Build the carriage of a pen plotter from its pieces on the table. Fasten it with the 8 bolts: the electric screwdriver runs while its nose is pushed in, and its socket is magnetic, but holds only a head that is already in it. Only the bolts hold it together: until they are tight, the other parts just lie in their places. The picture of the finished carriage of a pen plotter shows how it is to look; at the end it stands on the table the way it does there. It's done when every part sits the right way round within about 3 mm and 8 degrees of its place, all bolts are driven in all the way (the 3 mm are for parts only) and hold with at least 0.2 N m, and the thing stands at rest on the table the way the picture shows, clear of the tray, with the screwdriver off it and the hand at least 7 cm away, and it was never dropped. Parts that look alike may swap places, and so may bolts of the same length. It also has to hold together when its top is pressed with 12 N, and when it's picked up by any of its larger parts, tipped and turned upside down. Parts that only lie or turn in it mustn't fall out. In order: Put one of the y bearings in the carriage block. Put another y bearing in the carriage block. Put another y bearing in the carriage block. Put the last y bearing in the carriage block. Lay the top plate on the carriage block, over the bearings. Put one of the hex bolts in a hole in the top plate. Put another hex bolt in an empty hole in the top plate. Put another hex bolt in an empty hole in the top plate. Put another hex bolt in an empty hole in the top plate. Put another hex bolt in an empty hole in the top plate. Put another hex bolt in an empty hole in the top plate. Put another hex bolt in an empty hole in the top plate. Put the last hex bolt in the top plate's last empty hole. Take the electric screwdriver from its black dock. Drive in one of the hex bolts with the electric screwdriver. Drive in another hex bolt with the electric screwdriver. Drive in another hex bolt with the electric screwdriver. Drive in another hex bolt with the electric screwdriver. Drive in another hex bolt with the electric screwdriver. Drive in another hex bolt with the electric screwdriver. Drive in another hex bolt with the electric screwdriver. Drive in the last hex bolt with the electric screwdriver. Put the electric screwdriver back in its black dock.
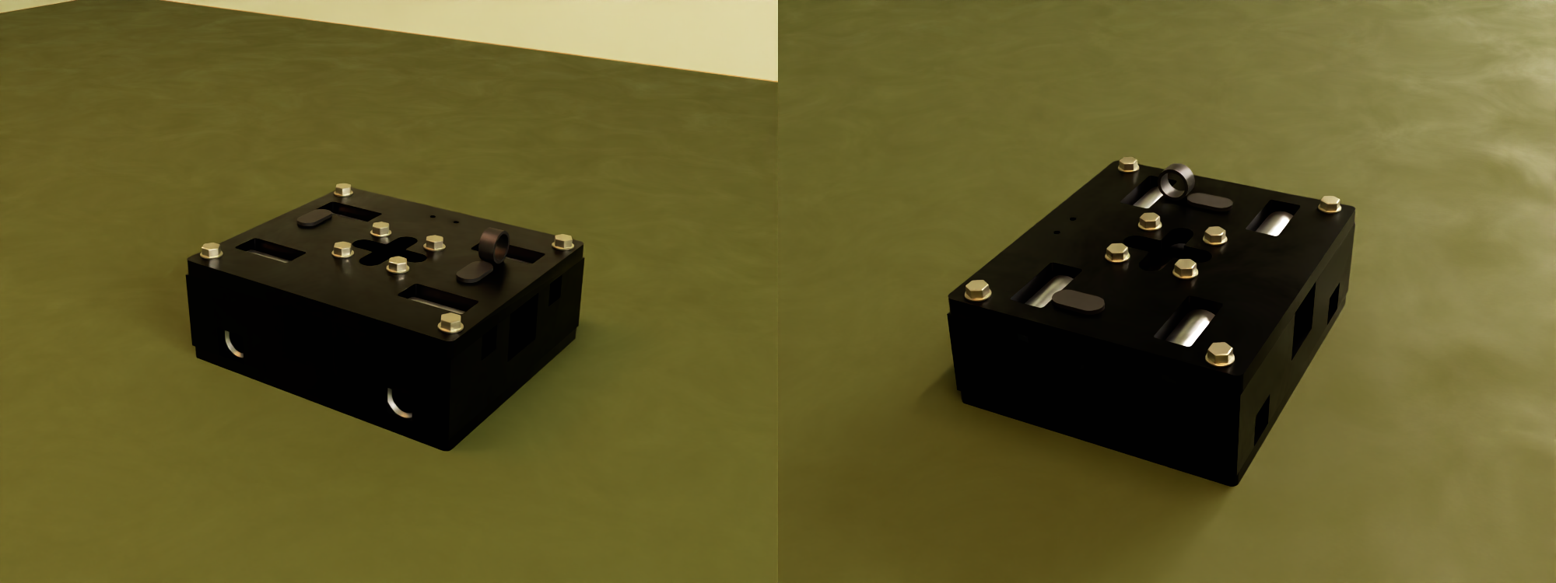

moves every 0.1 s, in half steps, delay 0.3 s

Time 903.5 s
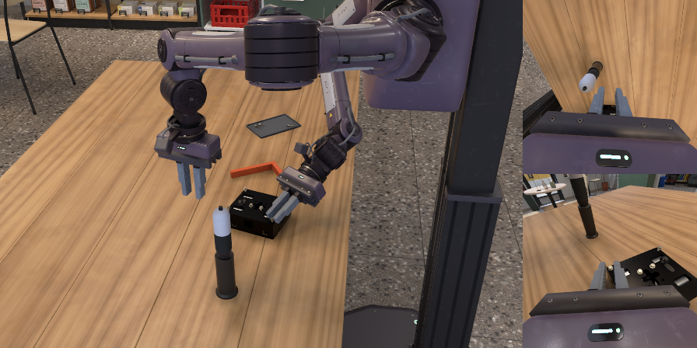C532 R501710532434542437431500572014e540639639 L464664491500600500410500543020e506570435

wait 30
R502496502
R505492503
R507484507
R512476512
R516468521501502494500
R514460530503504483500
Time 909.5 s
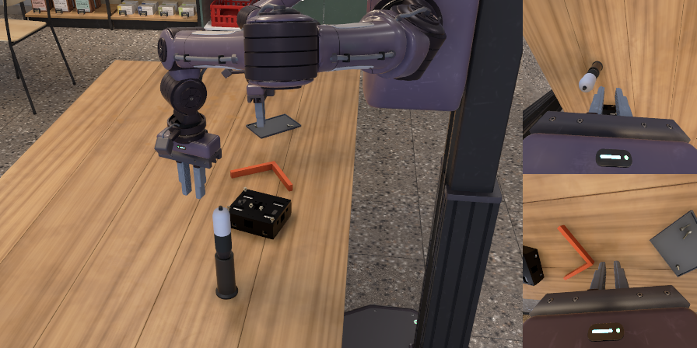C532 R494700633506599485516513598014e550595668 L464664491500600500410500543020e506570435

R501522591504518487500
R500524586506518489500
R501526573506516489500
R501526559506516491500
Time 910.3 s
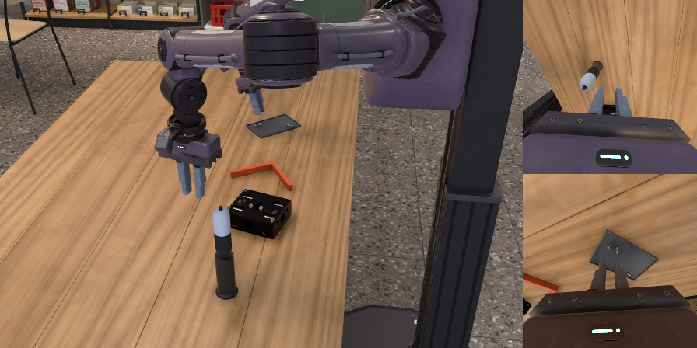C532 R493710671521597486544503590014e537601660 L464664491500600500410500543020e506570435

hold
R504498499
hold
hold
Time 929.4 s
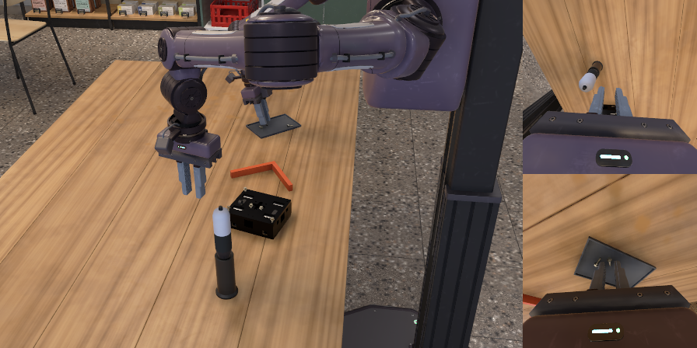C532 R497721674524596488544500590017e534607657 L464664491500600500410500543020e507570435

R496502503500500500505
R496502503
R496500501
R496498501
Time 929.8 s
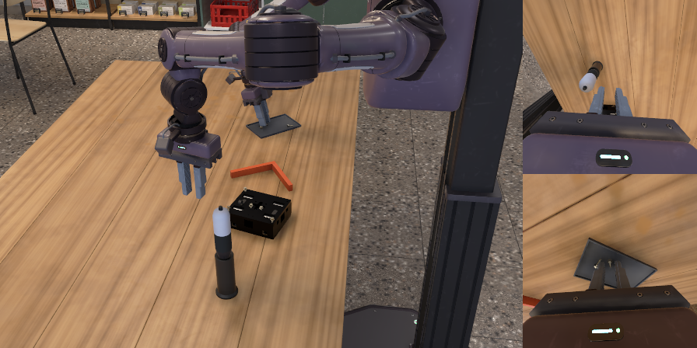C532 R496721674523597488544501590017e534608657 L464664491500600500410500543020e507570435

R500500500
R502500498
hold
hold
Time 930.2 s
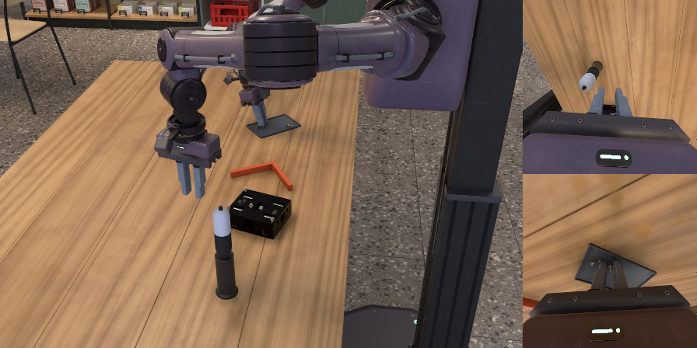C532 R495722675523597488544501590012e532609655 L464664491500600500410500543020e507570435

hold
hold
hold
hold
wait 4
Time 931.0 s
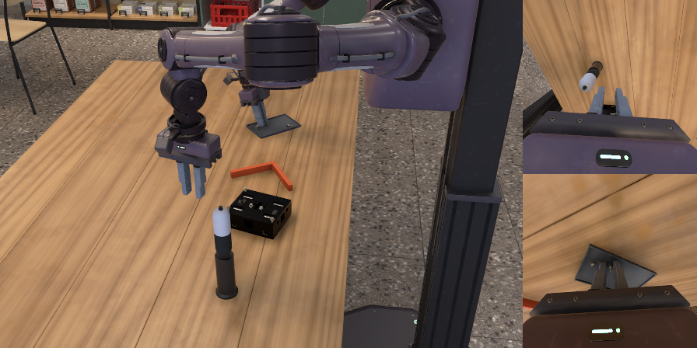C532 R495722675523597488544501590012e532609654 L464664491500600500410500543020e507570435

R502500500500500500488
hold
hold
hold
R504500497500500500500
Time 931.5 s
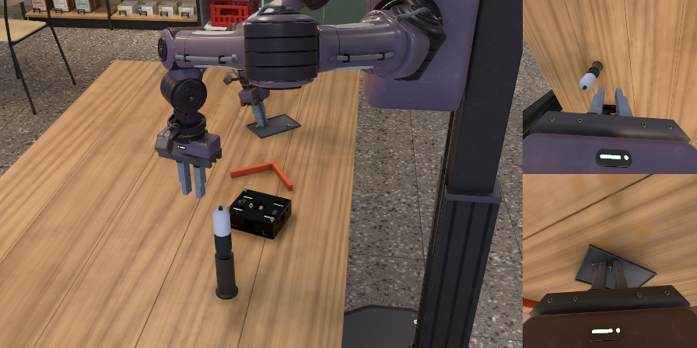C532 R495722675523597488544501590012e531610654 L464664491500600500410500543020e507570435

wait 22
R504498497
R504494497
R504486497
R506470489497494505500
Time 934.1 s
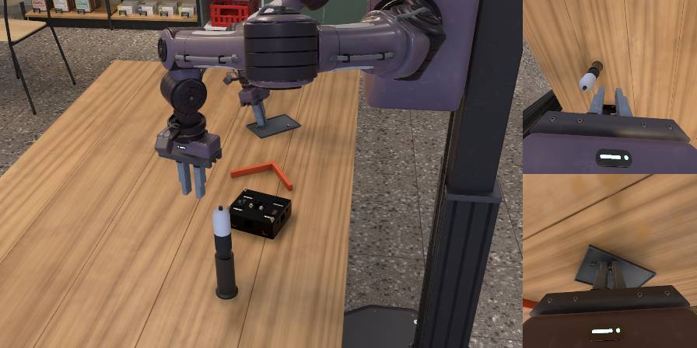C532 R495722675523597488544500590008e531610654 L464664491500600500410500543020e507570435

R506456477492488512500
R504450455489482516500
R504450434485478519500
R507456419486474523500
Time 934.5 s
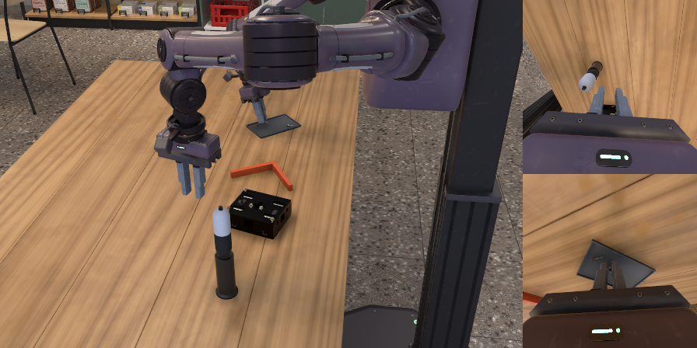C532 R495718674521597487541503591008e534606657 L464664491500600500410500543020e507570435

R511464408486474523500
R510470402486476523500
R508474403488476523500
R508478401490476524500
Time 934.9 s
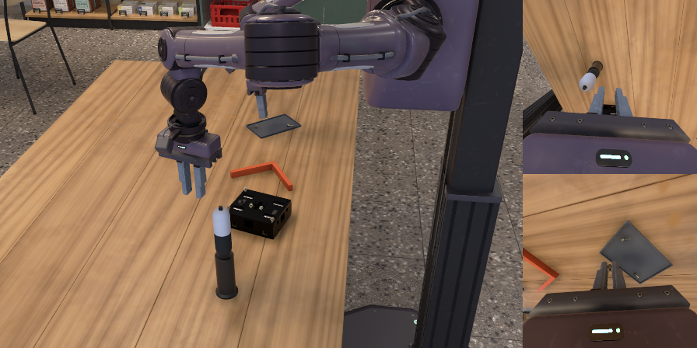C532 R496708659509598481523517596008e549597667 L464664491500600500410500543020e507570435

R506478399490476524500
R508480399492478524500
R508484399492478524500e511496502
R508486399492478524500
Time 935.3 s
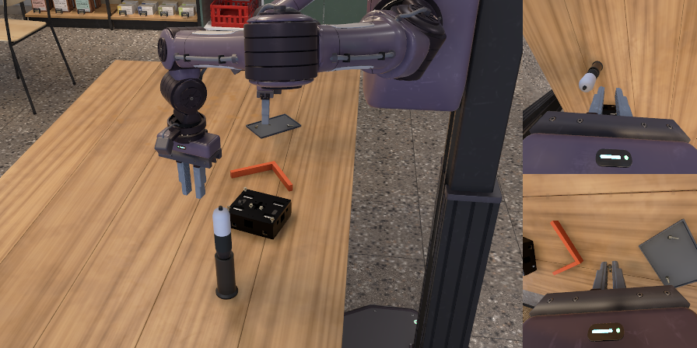C532 R497703637495596473501527596008e561595671 L464664491500600500410500543020e506570435

R508488401495478525500
R509490405497478525500
R507490405497478525500
R506492401497478527500
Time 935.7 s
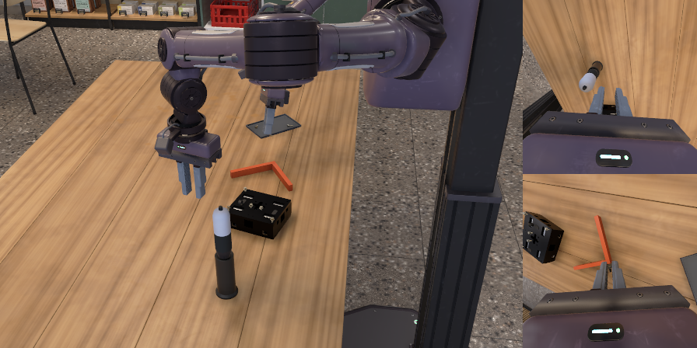C532 R499699615483593467479530593008e565595672 L464664491500600500410500543020e506570436

R503494398499480527500e464520490
R501496398499480529500
R502498400500480531500
R501506406502480530500
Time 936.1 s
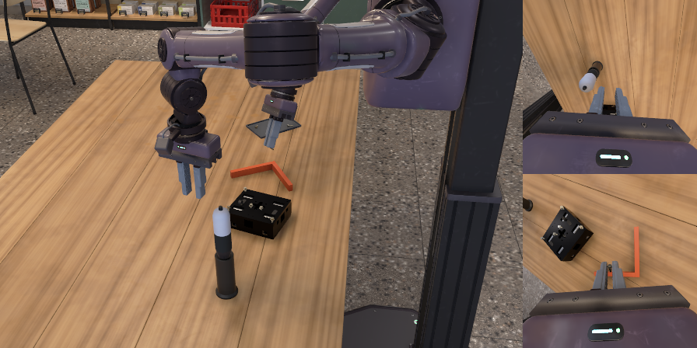C532 R500698593471588461458525587008e563598671 L464664491500600500410500543020e506570436

R498512415502480530500e450542473
R495516428501482528500
R493520442502486524500
R495518460503490518500
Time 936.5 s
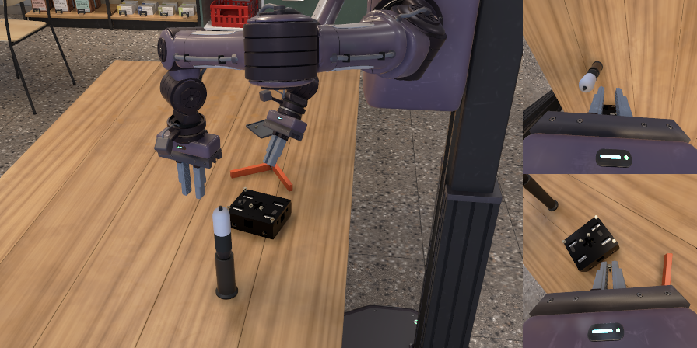C532 R499699572459580457441513579008e553605667 L464664491500600500410500543020e506570435

R494512477500492512500
R496508491499496506500
hold
hold
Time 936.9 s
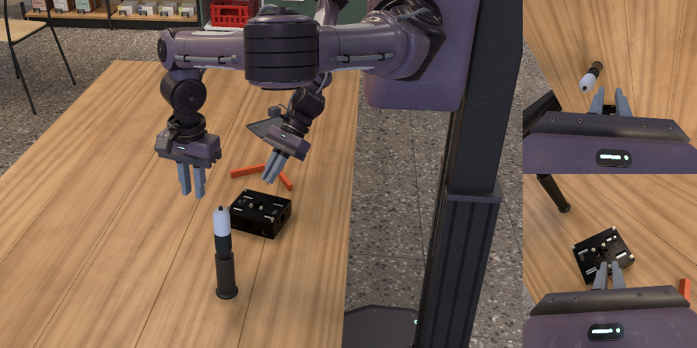C532 R498703560451574453432501573008e545614661 L464664491500600500410500543020e506570435

hold
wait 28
R497500494
R487502486
R480508477
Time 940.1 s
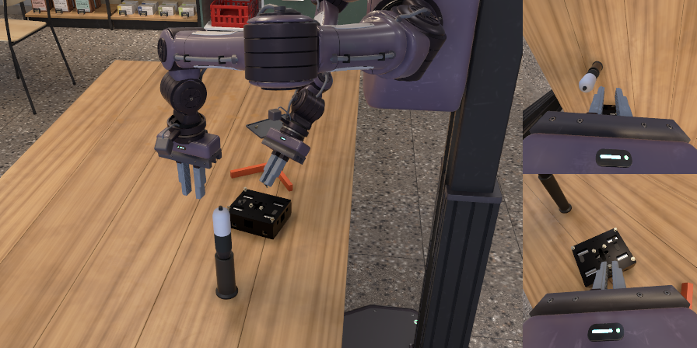C532 R497704560451573453431500573008e544615660 L464664491500600500410500543020e506570435

R474514472
R480516477
R489514486
R497510494
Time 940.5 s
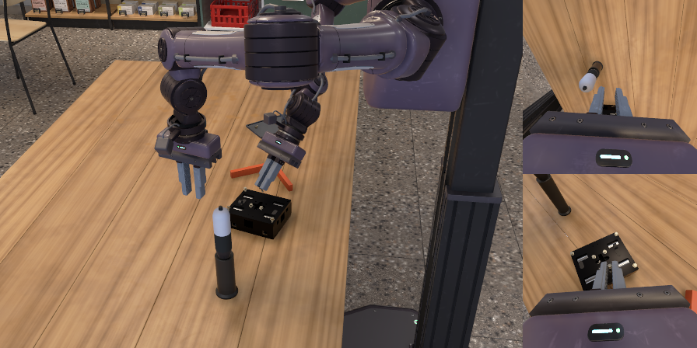C532 R494704557451573453431501572008e541617657 L464664491500600500410500543020e506570435

R502506498
R502506502
R502506502
R500504500
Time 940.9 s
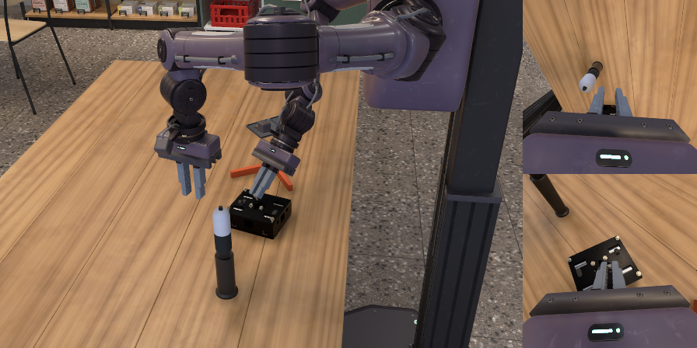C532 R491708553451573453431500573008e538620654 L464664491500600500410500543020e506570435

R498502498
R497504496
R497504496
R500504498497500505500
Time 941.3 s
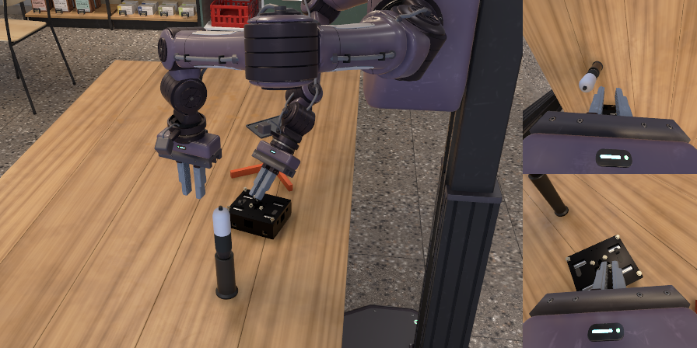C532 R491709553451573453431501573008e538620653 L464664491500600500410500543020e506570435

R502500498492500510500
R502498500486500515500
R502498500481500520500
R502498500478500522500
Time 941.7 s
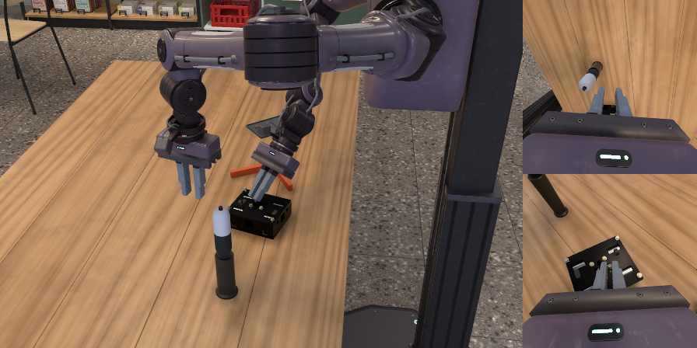C532 R490709553449571451431500573008e538621653 L464664491500600500410500543020e506570436

R504498499478500524500
R504496501482500522500
R504498501485500517500
R504500501490500510500
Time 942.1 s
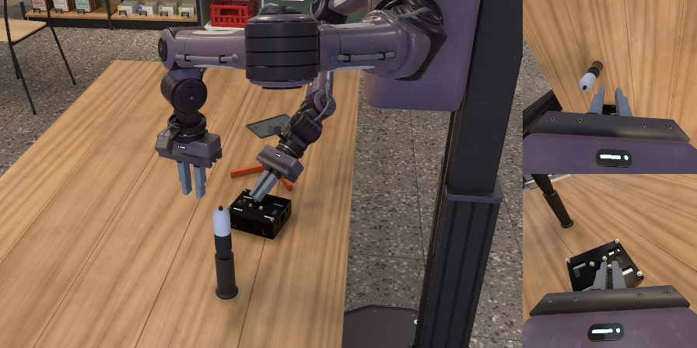C532 R491709553439555442431500573008e542625653 L464664491500600500410500543020e506570436

R504502501
hold
R502502502
hold
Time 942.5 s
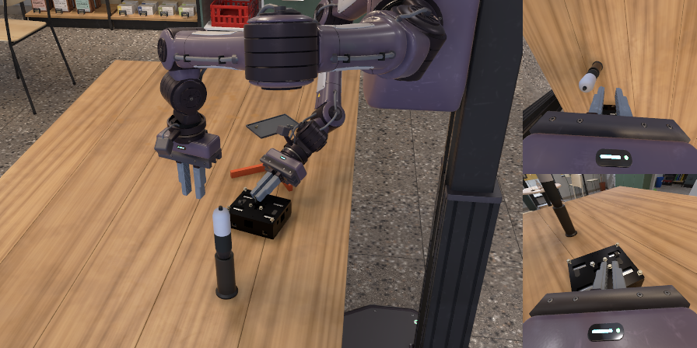C532 R491709553434542438431500572008e546630652 L464664491500600500410500543020e506570435

hold
hold
hold
hold
